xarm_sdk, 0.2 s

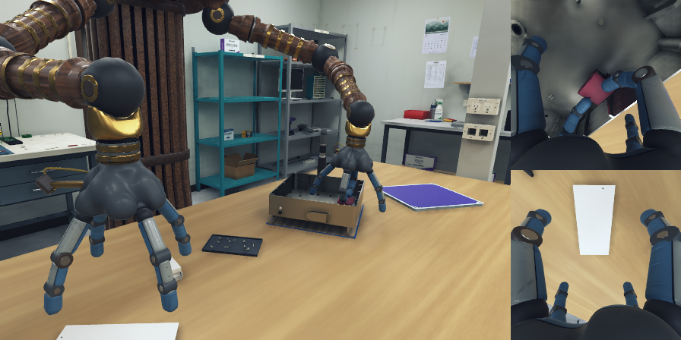R 734 -490 904, 0 0 -100, -5 100 0, 195, tips 0 -110 179, 109 0 179, 0 109 179, -109 0 179. L 680 285 824, -7 -2 -100, -29 96 0, 34, tips 0 27 163, 116 0 177, 0 -27 163, -115 0 177. Base. Camera 1220 -706 1198, -67 70 -25, 72 70 1
right.set_servo_cartesian([734.4, -490.3, 903.9, -179.9, -0.2, -177.2])
right.set_gripper_position(850)
right.move_thumb(0.0, -109.6, 178.9)
right.move_index(109.4, -0.1, 179.0)
right.move_middle(0.0, 109.4, 179.0)
right.move_ring(-109.4, -0.1, 179.0)
left.set_servo_cartesian([679.6, 284.6, 824.3, -179.8, -4.3, -163.3])
left.set_gripper_position(148)
left.move_thumb(0.0, 27.1, 163.0)
left.move_index(115.6, 0.0, 176.6)
left.move_middle(0.0, -26.6, 163.2)
left.move_ring(-115.3, 0.0, 176.6)
base.move(0.0, 0.0, 0.0)

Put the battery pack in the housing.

right.set_servo_cartesian([734.5, -490.1, 903.8, -180.0, -0.2, -177.2])
right.move_ring(-109.3, -0.1, 179.0)
left.set_servo_cartesian([680.1, 284.8, 824.4, -179.8, -4.2, -163.3])
left.set_gripper_position(84)
left.move_thumb(0.0, 23.3, 160.7)
left.move_index(115.4, 0.0, 176.7)
left.move_middle(0.1, -19.7, 159.3)
base.move(0.0, -0.1, 0.0)
